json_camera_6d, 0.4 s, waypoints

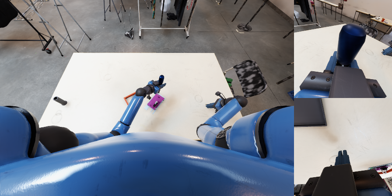R 520 69 831, -31 21 93, -68 63 -37, 3. L 121 -118 775, 72 -39 58, 65 68 -34, 35. Base. Head 0 63. Camera 821, 0 -45 -89
{"right": {"position": [0.520, 0.069, 0.831], "rotation": [0.664, 0.746, 0.052, -0.682, 0.633, -0.366], "gripper": 0.003}, "left": {"position": [0.121, -0.118, 0.775], "rotation": [0.257, -0.619, -0.742, 0.646, 0.681, -0.344], "gripper": 0.035}, "base": [0.000, 0.000, 0.000], "head": [0.000, 1.104]}

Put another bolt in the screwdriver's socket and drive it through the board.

{"right": {"position": [0.401, 0.030, 0.841], "rotation": [0.572, 0.691, 0.442, -0.558, 0.723, -0.408], "gripper": 0.003}, "left": {"position": [0.146, -0.118, 0.758], "rotation": [0.264, -0.611, -0.746, 0.617, 0.702, -0.356], "gripper": 0.001}, "base": [0.000, 0.000, 0.000], "head": [0.002, 1.104]}
